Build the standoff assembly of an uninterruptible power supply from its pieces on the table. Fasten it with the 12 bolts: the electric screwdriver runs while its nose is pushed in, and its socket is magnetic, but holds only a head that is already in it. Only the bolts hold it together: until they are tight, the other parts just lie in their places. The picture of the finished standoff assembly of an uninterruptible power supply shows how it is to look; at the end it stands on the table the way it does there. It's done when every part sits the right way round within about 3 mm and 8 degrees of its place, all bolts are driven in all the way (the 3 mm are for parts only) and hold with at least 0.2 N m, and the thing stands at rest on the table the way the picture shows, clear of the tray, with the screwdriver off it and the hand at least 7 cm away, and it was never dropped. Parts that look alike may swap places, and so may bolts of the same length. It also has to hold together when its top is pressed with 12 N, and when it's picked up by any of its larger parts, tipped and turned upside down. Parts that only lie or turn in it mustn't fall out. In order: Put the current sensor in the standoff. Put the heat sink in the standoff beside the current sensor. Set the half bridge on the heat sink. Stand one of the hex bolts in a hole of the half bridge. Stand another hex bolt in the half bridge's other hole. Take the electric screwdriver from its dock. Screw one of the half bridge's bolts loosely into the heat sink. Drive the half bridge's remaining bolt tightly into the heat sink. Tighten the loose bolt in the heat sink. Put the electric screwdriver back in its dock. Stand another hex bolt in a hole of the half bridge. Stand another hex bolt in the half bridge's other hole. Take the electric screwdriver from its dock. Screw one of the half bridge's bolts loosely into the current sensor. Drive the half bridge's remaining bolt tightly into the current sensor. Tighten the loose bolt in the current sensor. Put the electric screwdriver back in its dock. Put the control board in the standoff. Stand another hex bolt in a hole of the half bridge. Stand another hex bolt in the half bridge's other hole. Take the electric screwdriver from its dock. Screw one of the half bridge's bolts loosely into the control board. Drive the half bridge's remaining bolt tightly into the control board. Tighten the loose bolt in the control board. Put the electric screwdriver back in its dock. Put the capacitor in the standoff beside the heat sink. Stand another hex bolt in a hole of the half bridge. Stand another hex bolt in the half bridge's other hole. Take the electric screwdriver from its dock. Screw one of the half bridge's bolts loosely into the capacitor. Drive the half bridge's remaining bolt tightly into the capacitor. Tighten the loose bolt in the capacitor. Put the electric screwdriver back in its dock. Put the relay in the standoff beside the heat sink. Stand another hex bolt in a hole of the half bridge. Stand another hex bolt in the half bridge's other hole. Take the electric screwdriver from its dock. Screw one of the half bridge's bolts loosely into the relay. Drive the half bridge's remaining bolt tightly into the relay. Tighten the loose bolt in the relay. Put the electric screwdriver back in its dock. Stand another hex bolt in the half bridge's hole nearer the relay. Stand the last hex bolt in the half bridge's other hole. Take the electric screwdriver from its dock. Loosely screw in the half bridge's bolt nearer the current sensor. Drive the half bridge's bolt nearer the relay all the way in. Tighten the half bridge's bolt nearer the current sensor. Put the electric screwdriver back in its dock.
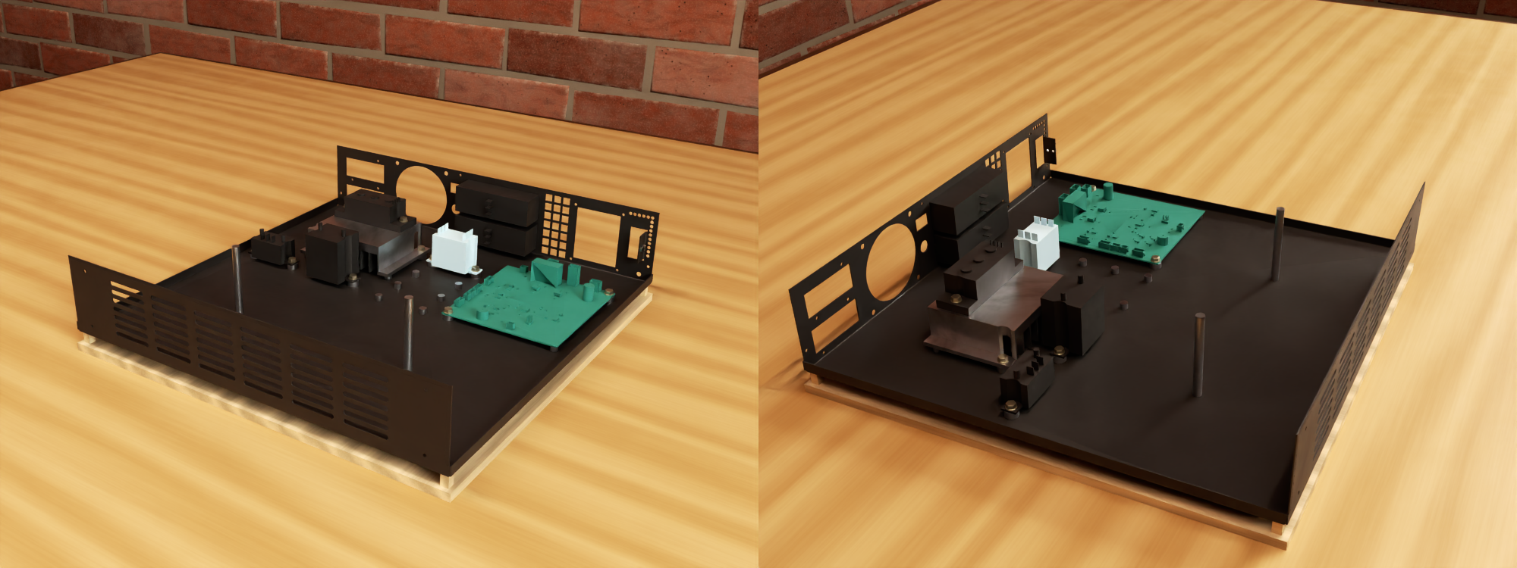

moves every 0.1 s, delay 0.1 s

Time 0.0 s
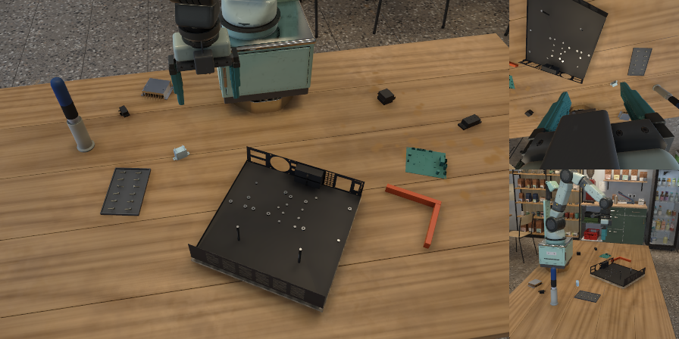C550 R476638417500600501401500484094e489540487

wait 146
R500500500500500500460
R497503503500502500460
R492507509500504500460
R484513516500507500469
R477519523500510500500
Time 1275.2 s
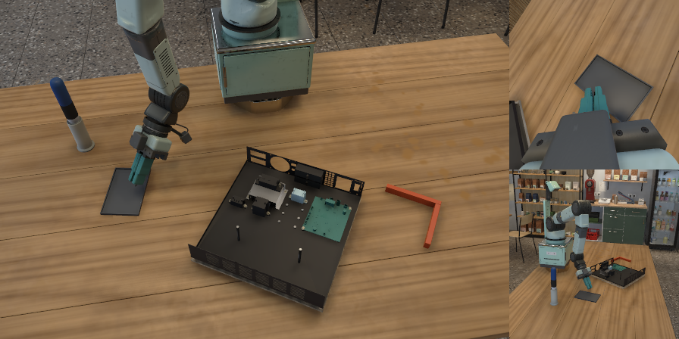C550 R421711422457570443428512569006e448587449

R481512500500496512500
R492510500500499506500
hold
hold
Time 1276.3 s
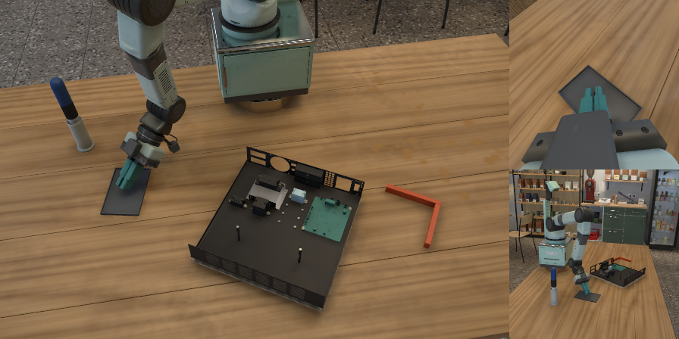C550 R414716422450563441424500565006e448598444

R501503500
R500503500
R500503500
R500503500
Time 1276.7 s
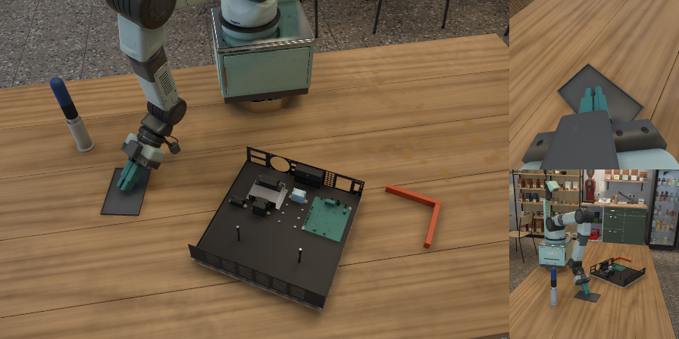C550 R414717422450563441424500565006e447599443

R500503500
R500503500
R500503500
R500500500
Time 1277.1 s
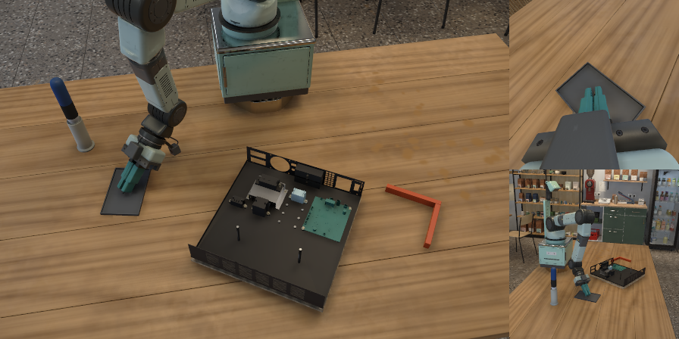C550 R414718422450563441424500565006e447600443

hold
hold
hold
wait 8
R500500500500500500505
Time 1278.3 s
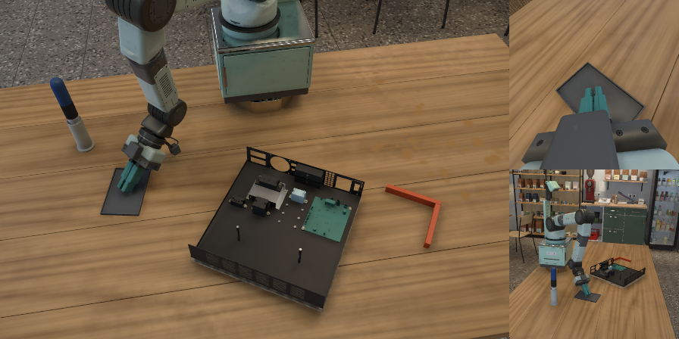C550 R414718422450563441424500565006e447600443

hold
hold
hold
R500499500
R500495500
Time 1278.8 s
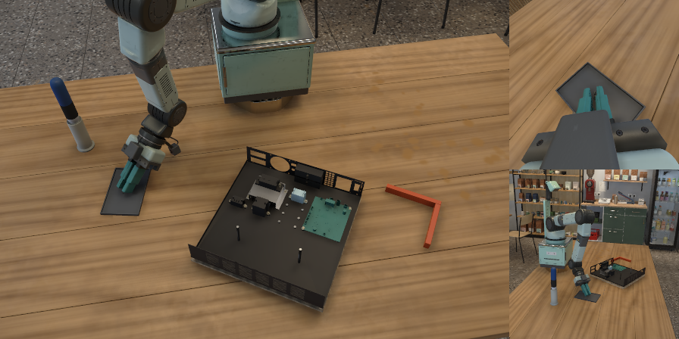C550 R414718422450563441424500565011e447600443

R500490500500500499500
R499483501501501496500
R497478502502504492500
R494483502503509482500
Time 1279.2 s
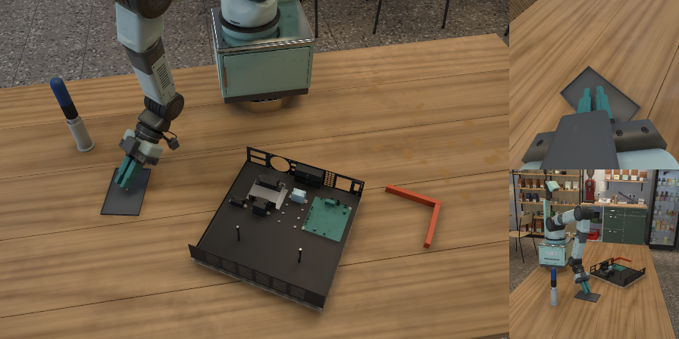C550 R414712423451566443425502566011e448595445

R492494503506513473500
R490499504508515471500
R491501505509516471500
R491501506511518472500
